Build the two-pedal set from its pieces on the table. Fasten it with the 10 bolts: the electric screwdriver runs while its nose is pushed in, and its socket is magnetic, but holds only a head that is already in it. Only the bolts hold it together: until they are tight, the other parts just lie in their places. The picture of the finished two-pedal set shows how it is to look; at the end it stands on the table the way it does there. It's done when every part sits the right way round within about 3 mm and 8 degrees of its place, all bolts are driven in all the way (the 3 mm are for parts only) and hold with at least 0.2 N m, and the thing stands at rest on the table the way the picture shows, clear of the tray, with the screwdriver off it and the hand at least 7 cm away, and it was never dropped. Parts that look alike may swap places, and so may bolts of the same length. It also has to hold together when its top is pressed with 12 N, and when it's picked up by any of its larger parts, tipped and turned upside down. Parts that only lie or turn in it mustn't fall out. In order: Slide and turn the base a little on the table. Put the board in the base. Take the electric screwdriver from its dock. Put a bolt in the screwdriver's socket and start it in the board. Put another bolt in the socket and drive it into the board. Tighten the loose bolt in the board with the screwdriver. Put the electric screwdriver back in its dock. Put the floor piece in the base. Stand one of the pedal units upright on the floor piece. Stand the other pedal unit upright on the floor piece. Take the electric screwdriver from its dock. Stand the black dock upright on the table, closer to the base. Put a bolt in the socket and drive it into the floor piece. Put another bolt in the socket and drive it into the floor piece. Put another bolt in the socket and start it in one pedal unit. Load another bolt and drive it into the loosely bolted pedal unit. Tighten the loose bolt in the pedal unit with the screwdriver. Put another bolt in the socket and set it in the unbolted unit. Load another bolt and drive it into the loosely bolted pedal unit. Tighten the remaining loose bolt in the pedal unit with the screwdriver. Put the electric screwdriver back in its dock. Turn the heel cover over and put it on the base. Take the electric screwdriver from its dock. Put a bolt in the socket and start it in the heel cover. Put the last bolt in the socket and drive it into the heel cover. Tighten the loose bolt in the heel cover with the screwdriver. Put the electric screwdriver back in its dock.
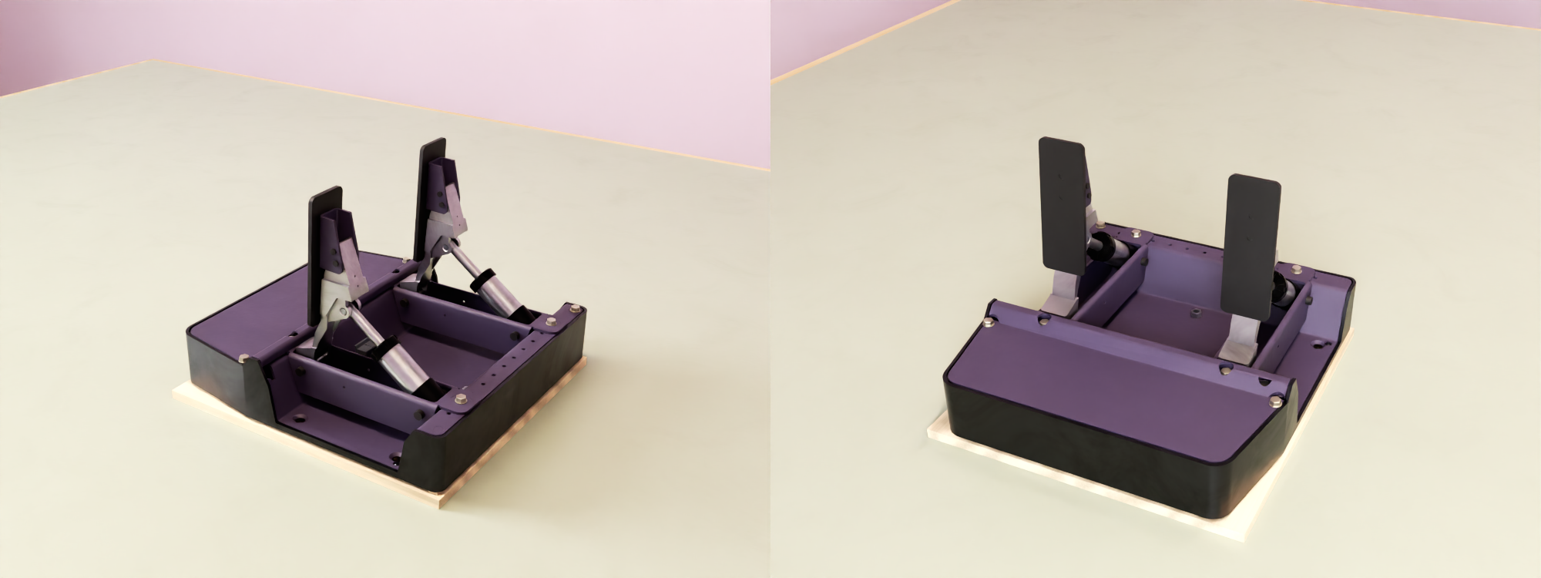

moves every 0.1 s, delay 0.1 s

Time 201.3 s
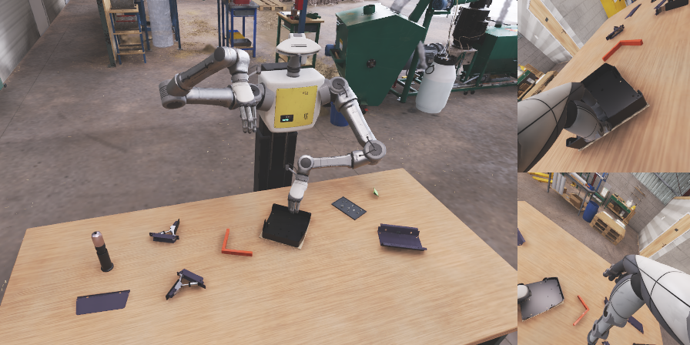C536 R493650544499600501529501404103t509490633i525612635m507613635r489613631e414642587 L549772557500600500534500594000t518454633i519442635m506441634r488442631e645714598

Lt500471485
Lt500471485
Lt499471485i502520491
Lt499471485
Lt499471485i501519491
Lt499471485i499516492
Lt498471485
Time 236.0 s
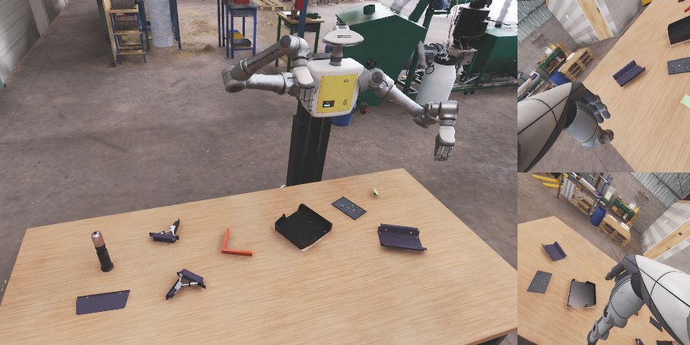C536 R554650593499600501528501404071t509490633i516608636m507547581r489544571e474643636 L726717600501600501515499599022t515468634i525430635m507430635r488430632e748713697

R520509502505498492500e504507492
R529513503507497488500e505510489
R538515505510497484500e507513486
R545517507514498480500e508516484
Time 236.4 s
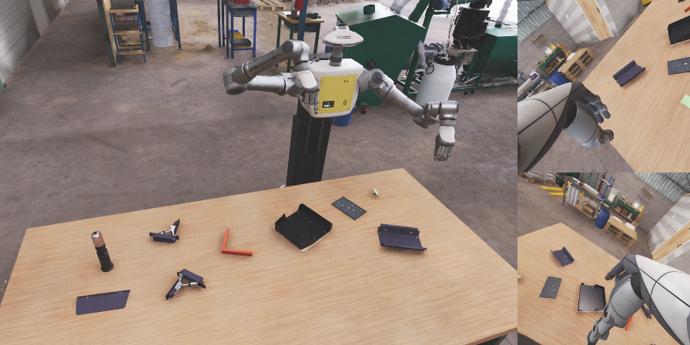C536 R564654594513599509532505405071t509490633i516608636m507547581r489544571e476646631 L726717600501600501515499599022t515468634i525430635m507430635r488430632e748713697

R552517511518499476500e510520482
R557516515523499473500e511523481
R561513519528501470500e513527481
R562508521534504469500e515530481
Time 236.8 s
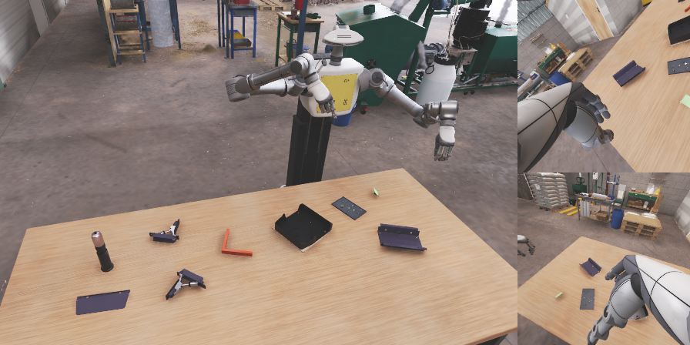C536 R588661599545582535537518409071t509490633i516608636m507547581r489544571e481655623 L726717600501600501515499599022t515468634i525430635m507430635r488430632e748712698

R561502520540506469500e517534480
R560496517546508469500e519536480 Le499498499
R556494510551511470500e521539482
R551495502557514472500e522541484
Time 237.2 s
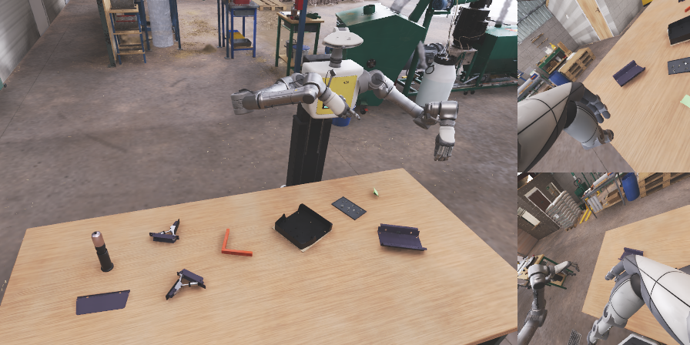C536 R615659606575525561545549425071t509490633i516608636m507547581r489544571e489668615 L726717600501600501515499599022t515468634i525430635m507430635r488430632e748712698

R546502492562516475500e524545486
R543510480566517479500e527546488
R539518471569518483500
R537529466573519485500
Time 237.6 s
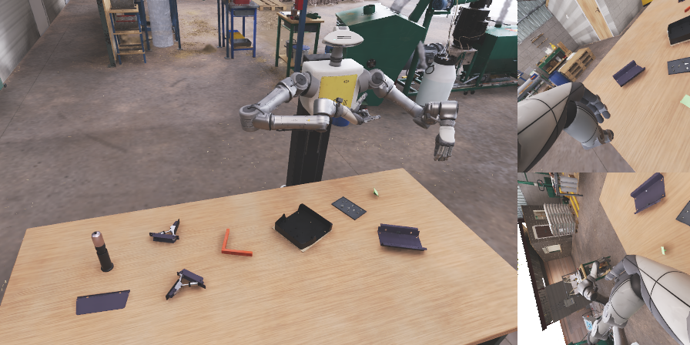C536 R635657598582451530557578474071t509490633i516608636m507547581r489544571e500686609 L726717600501600501515499599022t515468634i525430635m507430635r488430632e748712698

R535536465575519486500
R535541464578518487500e545547495
R534550465579518489500
R530559467577520492500e551542501
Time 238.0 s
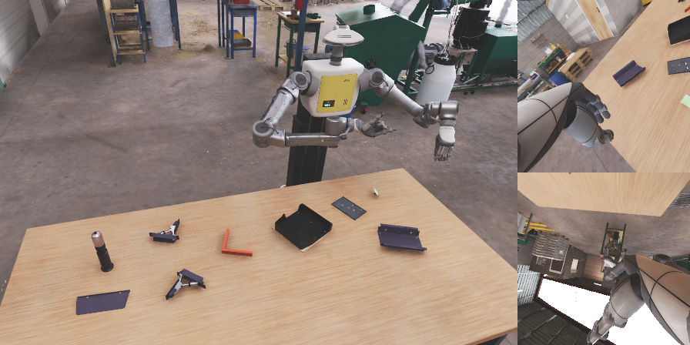C536 R649672579565446447575555537071t509490633i516608636m507547581r489544571e518705606 L726717600501600501515499599022t515468634i525430635m507430635r488430632e748713698

R525565471574522495500
R519570479570523498500e550535508
R515571492566523500500
R512570508561521503500e545529513
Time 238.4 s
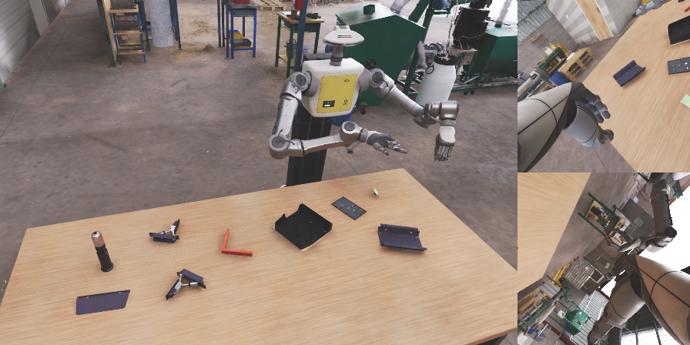C536 R658703565539521410592501540071t509490633i516608636m507547581r489544571e538720609 L726717600501600501515499599022t515468634i525430635m507430635r488430632e748712698

R511565522557519506500e543525514
R509557534552516508500
R507546540545513509500e536516514
R505537543539510510500
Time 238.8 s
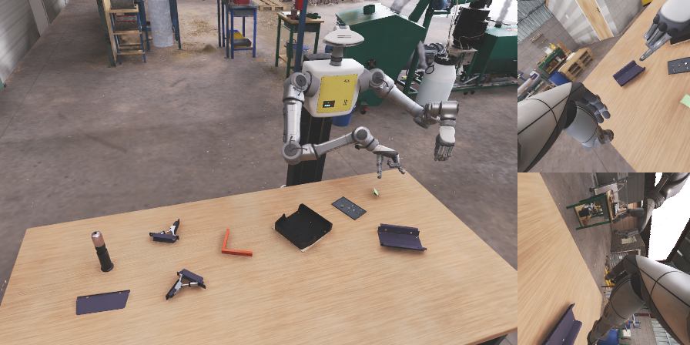C536 R662729574519578440598486512071t509490633i516608636m507547581r489544571e550727613 L726717600501600501515499599022t515468634i525430635m507430635r488430632e748713698

R504528542533508510500e528511513
R503519538526506509500
R501513532521504508500e520506510
R500507524515502506500
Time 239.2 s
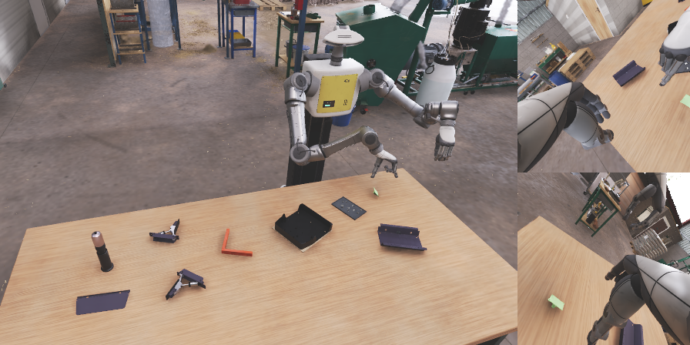C536 R664743593503599483600496495071t509490633i516608636m507547581r489544571e562733618 L726717600501600501515499599022t515468634i525430635m507430635r488430632e748713697

R499504516510501504500
R499501508
hold
R499499501
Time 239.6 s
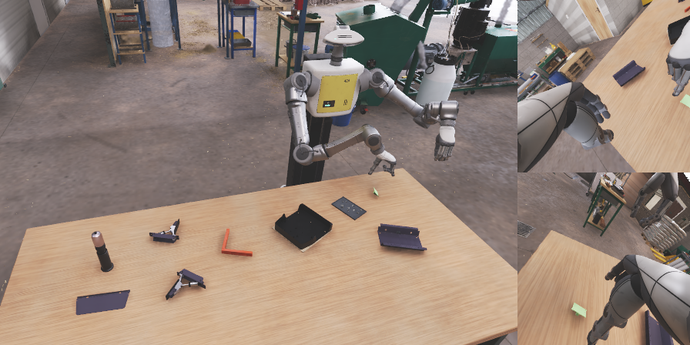C536 R665746601497600499600503492071t509490633i516608636m507547581r489544571e566734620 L726717600501600501515499599022t515468634i525430635m507430635r488430632e748713698

hold
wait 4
R499501501
R499506501
R499513501t501505501i500499500
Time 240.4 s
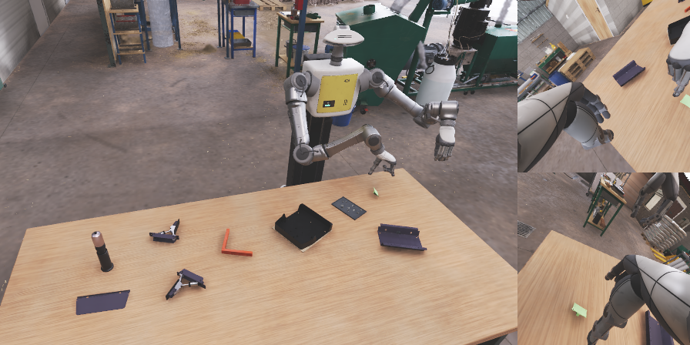C536 R665747601497600499600503492071t509490633i516608636m507547581r489544571e565734620 L726717600501600501515499599022t515468634i525430635m507430635r488430632e748713698

R499521501t502509501i500496500
R499528501t502511500i500494499
R498533500t502510500i500496499
R498533500t502510500i500497498
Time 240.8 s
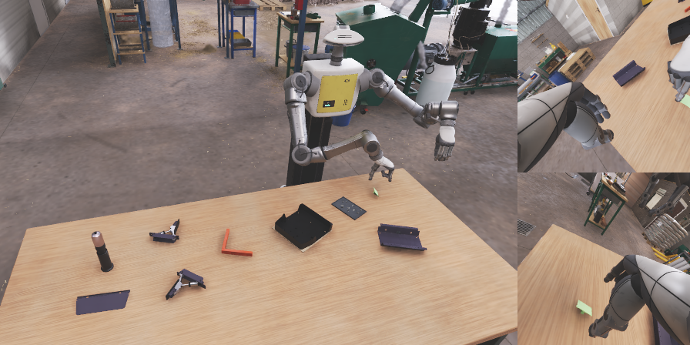C536 R665756601497600499600503492056t510501634i516600637m507547581r489544571e564737623 L726717600501600501515499599022t515468634i525430635m507430635r488430632e748712698

R498529501t502510500i500495499
R498521501500500499500t502510500i500493499
R498514501t502510500i500491500
R498507501t502510500i500490500
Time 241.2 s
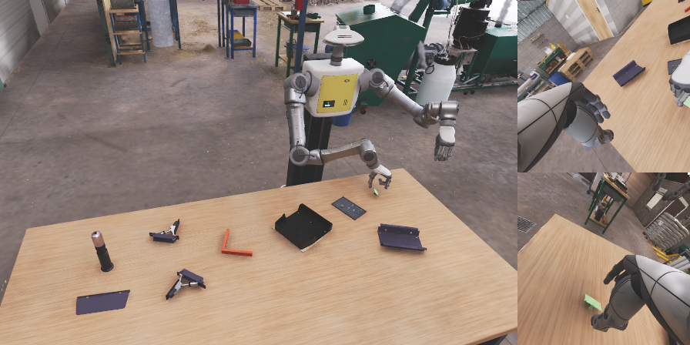C536 R664768601497600500600503493040t512513634i517593635m507547581r489544571e561741627 L726717600501600501515499599022t515468634i525430635m507430635r488430632e748712698

R499502501500500500500t502509500i500489500
Rt501508500i499489500
Rt501506500i500489500
Rt501506500i500496500
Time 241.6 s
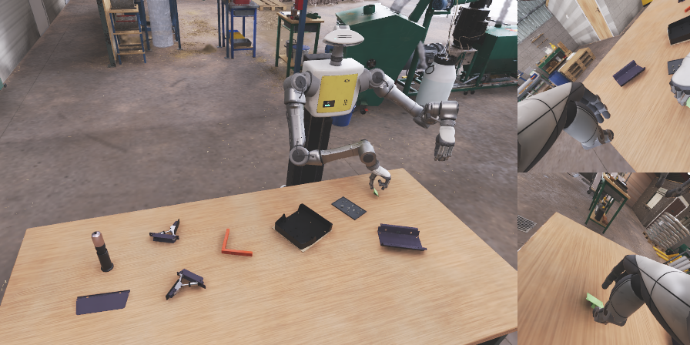C536 R664769601497600500600503493023t514524634i516579635m507547581r489544571e561741628 L726717600501600501515499599022t515468634i525430635m507430635r488430632e748712698

Rt500501500i500495500
Rt501502500
Rt500504499i500494499m500500499
Rt501514497i502485496m500500497r500500497
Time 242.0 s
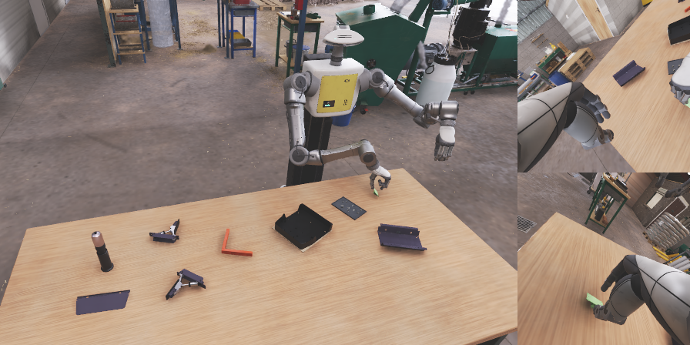C536 R664769601497600500600503493016t515528634i516573635m507547580r489544571e561741628 L726717600501600501515499599022t515468634i525430635m507430635r488430632e748713698

Rt502522494i503478493m500500496
Rt501516495i502485495r500500497
Rt498489503i498513504m500500502r500500502
Rr500500503
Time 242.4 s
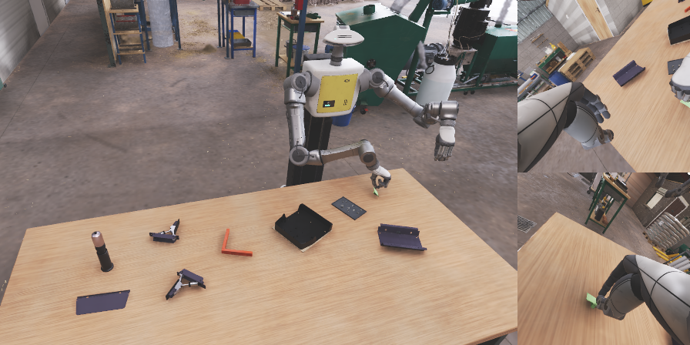C536 R664769601497600500600503493000t517542631i518559632m507547577r489544569e561741628 L726717600501600501515499599022t515468634i525430635m507430635r488430632e748713698

hold
Rm500500501
hold
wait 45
R498502501
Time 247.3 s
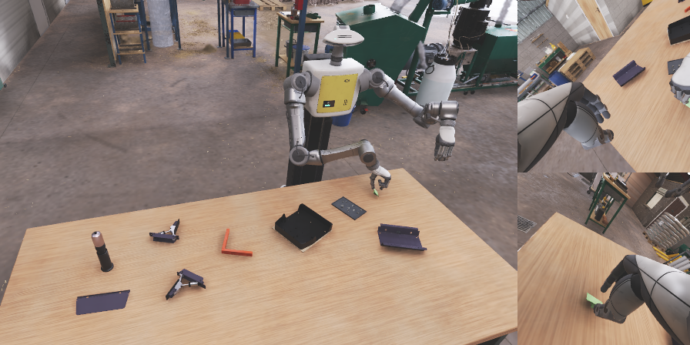C536 R664769601497600500600503493014t515529634i516572636m507547580r489544571e561741628 L726717600501600501515499599022t515468634i525430635m507430635r488430632e748713698

R498505501
R498510501
R498512500
R500511500500500501500
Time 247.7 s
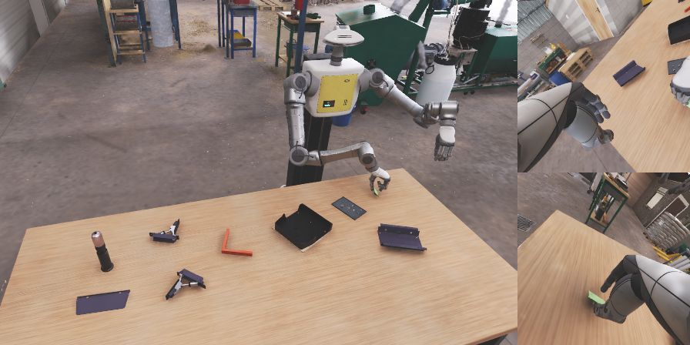C536 R664772601497600500600503492014t515529634i516572636m507547580r489544571e561742629 L726717600501600501515499599022t515468634i525430635m507430635r488430632e748712698

R503507501500500503500e506494493
R506502501500500507500e513484482
R508498500500500511500e520475474
R510495500501500515500e529469473
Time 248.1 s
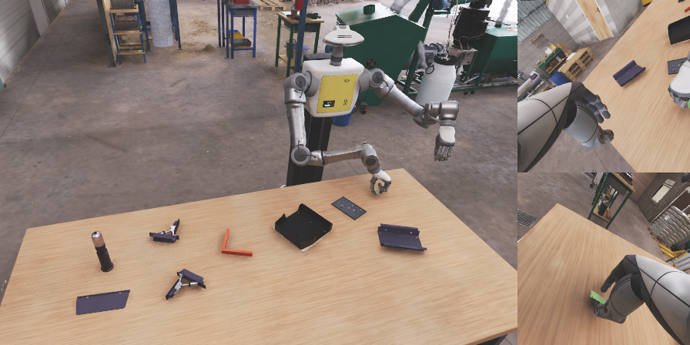C536 R666775601490599500599510493014t515529634i516572636m507547580r489544571e563740626 L726717600501600501515499599022t515468634i525430635m507430635r488430632e748713698

R511495499501500517500
R512495499500500517500
R514495501500500517500
R515496501500500517500
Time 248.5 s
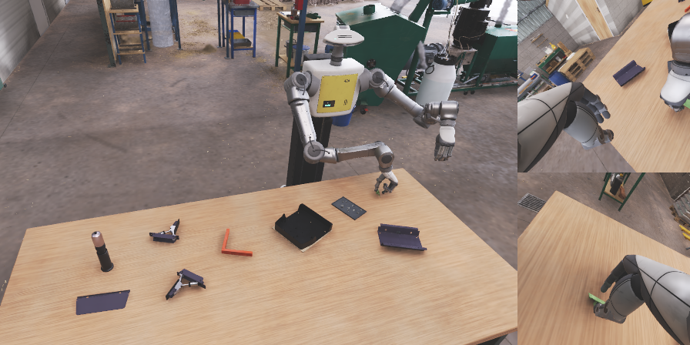C536 R670773600466594502594534493014t515529634i516572636m507547580r489544571e576728617 L726717600501600501515499599022t515468634i525430635m507430635r488430632e748712698

R515499501501500516500t500499500i500501500
R514499501501500513500t499495500i500505500e541474502
R512498500500500509500i500506500
R509496500e521481500
